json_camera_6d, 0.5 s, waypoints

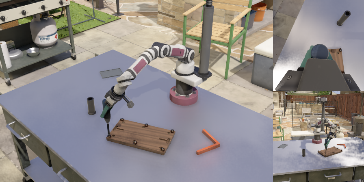R -151 108 1639, -40 62 68, 53 -45 72, 34. Camera 1114, -3 -85 -52
{"arm": {"position": [-0.151, 0.108, 1.639], "rotation": [-0.752, -0.643, 0.145, 0.526, -0.453, 0.720], "gripper": 0.034}}

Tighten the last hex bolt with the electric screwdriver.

{"arm": {"position": [-0.150, 0.111, 1.641], "rotation": [-0.755, -0.640, 0.140, 0.525, -0.463, 0.714], "gripper": 0.000}}
